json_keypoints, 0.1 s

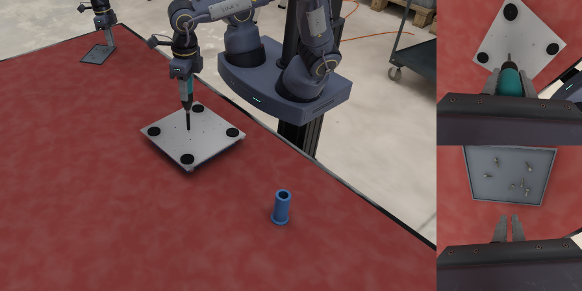R 423 -559 57, -1 17 -99, -69 -71 -12, 9. L 504 107 211, 0 0 -100, -82 -57 0, 35. Base. Camera 1029 912 872, -46 -58 -67, -79 62 0
{"right": {"points": [424.5, -579.6, 174.9, 433.0, -548.9, 58.3, 413.3, -569.3, 55.0]}, "left": {"points": [504.1, 107.6, 330.9, 481.4, 91.8, 210.9, 526.6, 122.8, 210.8]}, "base": [0.0, 0.0, 0.000]}

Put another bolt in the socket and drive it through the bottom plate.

{"right": {"points": [421.0, -585.9, 169.5, 432.2, -565.9, 50.8, 409.2, -584.0, 49.2]}, "left": {"points": [504.8, 112.1, 324.6, 495.9, 106.1, 204.6, 513.3, 118.1, 204.6]}, "base": [0.0, -0.1, 0.000]}
